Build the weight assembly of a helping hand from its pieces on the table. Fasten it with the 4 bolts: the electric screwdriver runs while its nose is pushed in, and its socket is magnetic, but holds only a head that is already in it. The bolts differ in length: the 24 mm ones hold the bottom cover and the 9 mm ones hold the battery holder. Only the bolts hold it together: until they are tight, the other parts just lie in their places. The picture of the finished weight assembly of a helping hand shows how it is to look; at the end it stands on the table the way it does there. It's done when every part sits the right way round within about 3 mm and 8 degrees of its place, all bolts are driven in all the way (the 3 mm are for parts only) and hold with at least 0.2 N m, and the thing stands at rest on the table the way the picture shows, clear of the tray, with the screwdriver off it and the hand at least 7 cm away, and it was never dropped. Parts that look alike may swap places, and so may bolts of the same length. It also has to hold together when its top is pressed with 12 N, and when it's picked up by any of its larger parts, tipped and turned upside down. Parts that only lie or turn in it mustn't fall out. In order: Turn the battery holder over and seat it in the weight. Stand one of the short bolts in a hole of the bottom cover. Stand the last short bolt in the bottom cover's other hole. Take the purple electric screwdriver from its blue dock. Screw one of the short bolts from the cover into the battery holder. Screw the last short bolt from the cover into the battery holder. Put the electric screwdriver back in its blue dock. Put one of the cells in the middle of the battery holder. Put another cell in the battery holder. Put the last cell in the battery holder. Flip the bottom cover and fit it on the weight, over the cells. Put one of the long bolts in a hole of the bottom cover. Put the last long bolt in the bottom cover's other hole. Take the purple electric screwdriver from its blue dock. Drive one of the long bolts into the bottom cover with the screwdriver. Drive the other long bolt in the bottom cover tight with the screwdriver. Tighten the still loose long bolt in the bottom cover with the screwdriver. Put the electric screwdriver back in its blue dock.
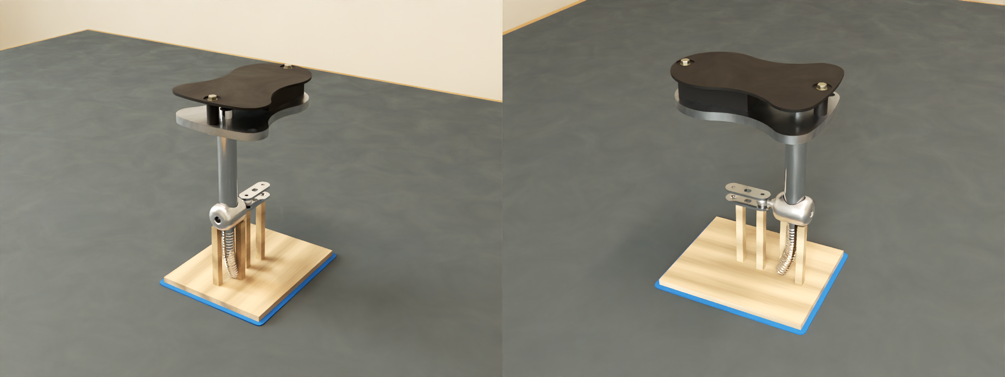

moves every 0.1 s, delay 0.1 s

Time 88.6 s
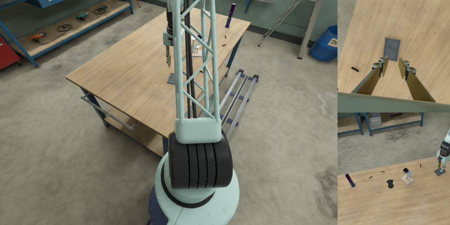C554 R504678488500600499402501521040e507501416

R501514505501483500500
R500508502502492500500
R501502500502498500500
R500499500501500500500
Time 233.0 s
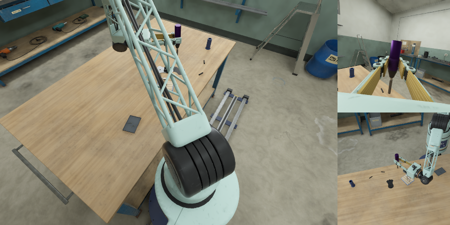C554 R508622478599499511511501401036e449521414

R531498543500488500500
R531500543500488500500
R531501544500488500500
R531501544500487500500
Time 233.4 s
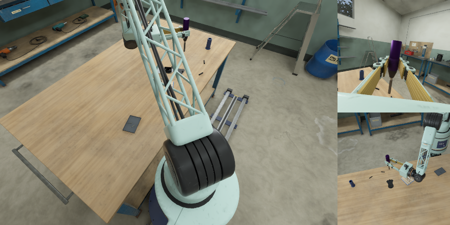C554 R521621496597499524524501403036e460520418

R531501543500487500500
R530502542500487500500
R530502543499488501500
R530502543499488501500
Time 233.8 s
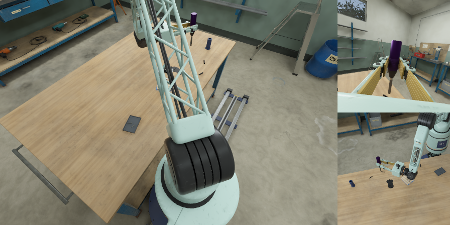C554 R534622514592498539539501408036e472521423

R531503542500488500500
R532505542500487500500
R532507542500487500500
R531507541500488501500
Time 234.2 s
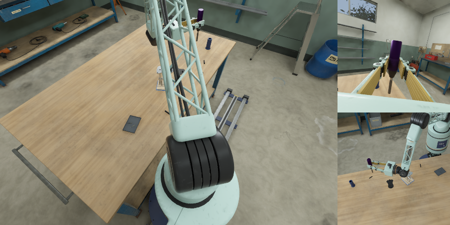C554 R547624531586499551551500414036e485523427

R530507542500488500500
R531507543499488500500
R531509542499487500500
R532509541500487501500
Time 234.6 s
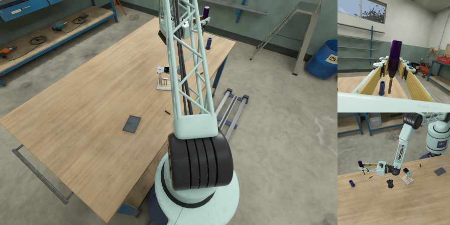C554 R560627549578499563563500422036e498528432

R531510540500487501500
R531511540499487500500
R529513539499487500500
R529515538500487500500
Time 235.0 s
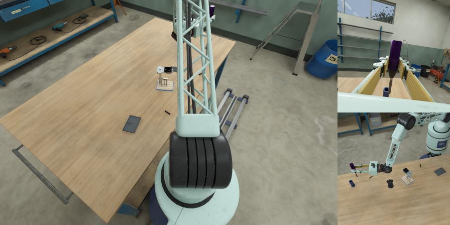C554 R573631566568499573573500432036e513535435

R526519534500488500500
R523520530500489500500
R517519523499490500500
R512515516499493500500
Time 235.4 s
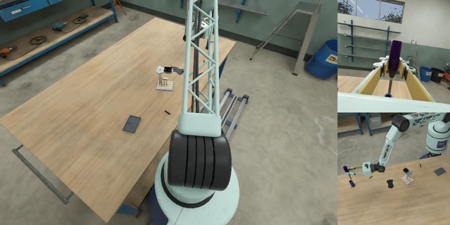C554 R583639579557499582582500443036e527545439

R506508507
R502502502500498500500
hold
hold
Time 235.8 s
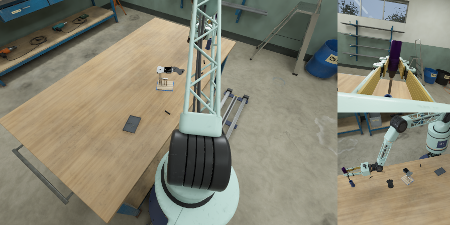C554 R585642582553499585585500447036e532550440

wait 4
R500499500500500501500
hold
hold
hold
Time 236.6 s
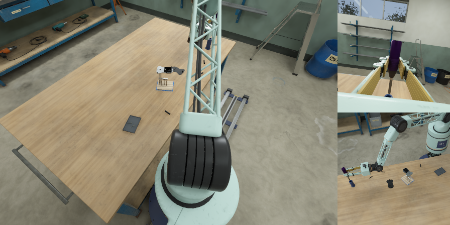C554 R585642582553500585585501447036e532549439

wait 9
R500500500
R500504500
R499510500
R499517500
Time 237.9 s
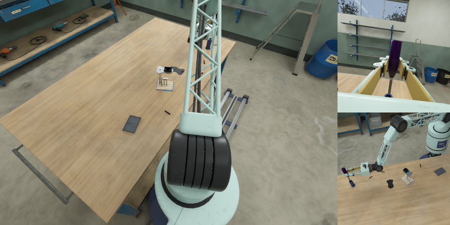C554 R585644582553500585585501447036e532550440

R500523500
R500528499
R499531499
R498533499
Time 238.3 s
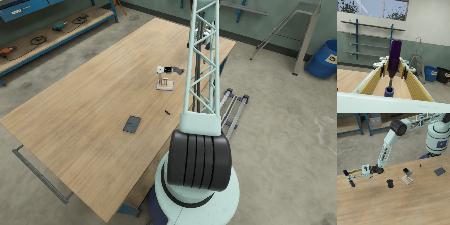C554 R585654582553500585585501447036e533557442

R499532499
R499527499
R500521500
R500513501
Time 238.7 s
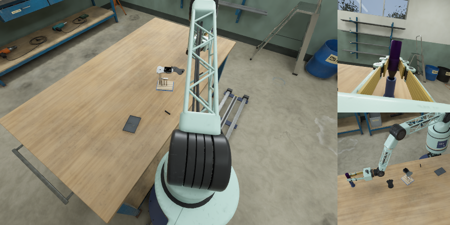C554 R585667582553499585585501447036e533569444

R500508500
R500504499
R500504500
hold
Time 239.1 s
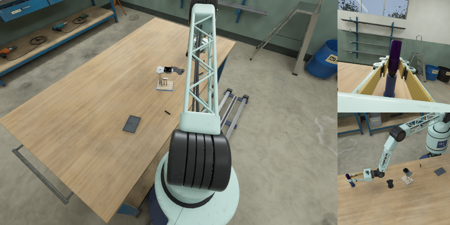C554 R585670582553499585585501447036e533573445

R499501499
hold
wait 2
R499501499500500500534
R499502499
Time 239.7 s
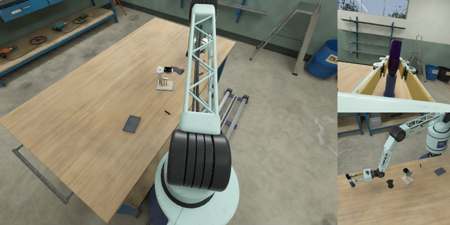C554 R585670582553499585585501447036e533574445

R499502499499500500500
hold
hold
hold
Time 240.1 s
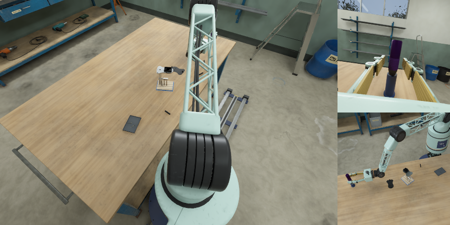C554 R585671582553499585585500447070e533574445

hold
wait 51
R499500498
R495500493
R491500486
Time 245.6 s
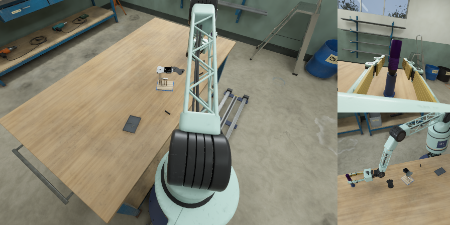C554 R584671582553499585585500447070e533573445

R488498481
R488494480
R490486482
R493475486500501500496
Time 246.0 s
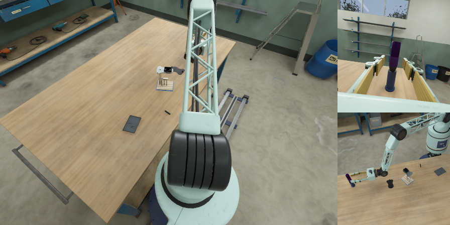C554 R579669574552500585585500448070e530568444

R496463492
R498456497
R499454500
R499457500
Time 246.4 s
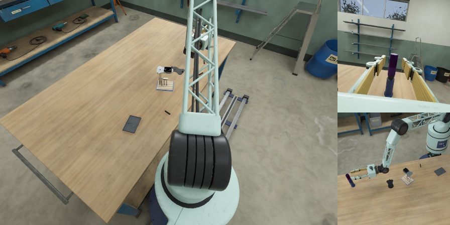C554 R578654571552500585585500448066e529554441

R500465500
R501476500
R501489501
R500497501
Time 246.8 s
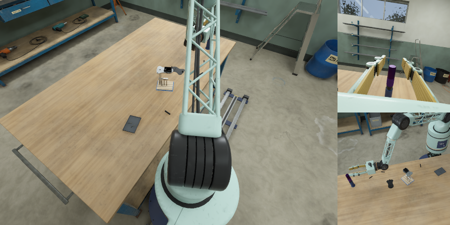C554 R578641571553500585585500447066e528541437

hold
R500500500501500500500
hold
hold
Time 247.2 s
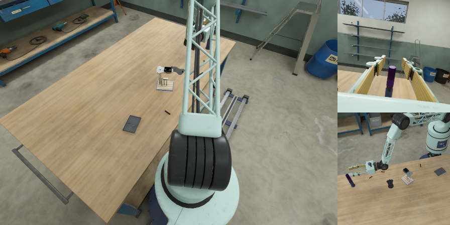C554 R578641571553500585585501447066e528541437

hold
B500499500
B500491500
B500477500
B500463501
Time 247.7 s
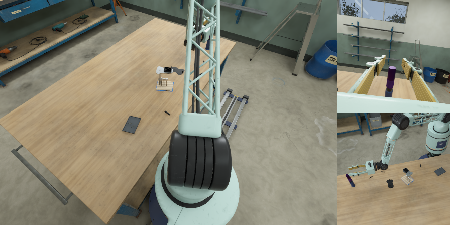C554 R578640571553499585585501447066e528541437

B499456501
B499460501
B500473500
B500489500
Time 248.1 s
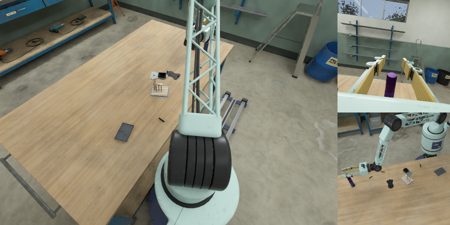C554 R578641571553500585585501447066e527541436

hold
hold
hold
hold
